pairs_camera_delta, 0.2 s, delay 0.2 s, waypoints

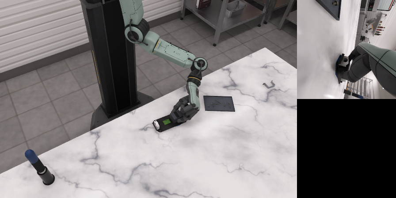R 138 79 1199, -74 65 18, 44 67 -59, 20, tips 20 29 148, 20 83 150, 8 54 76, -14 51 68. Camera 996, 0 -65 -76

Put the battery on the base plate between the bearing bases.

position x=+0 y=+1 z=+2 rotation rx=-0.3 ry=-0.1 rz=+0.0 grip=-15 thumb thumb_x=+0 thumb_y=+4 thumb_z=-1 index index_x=+0 index_y=-4 index_z=-1 middle middle_x=+0 middle_y=+0 middle_z=+0 ring ring_x=+0 ring_y=+0 ring_z=+0
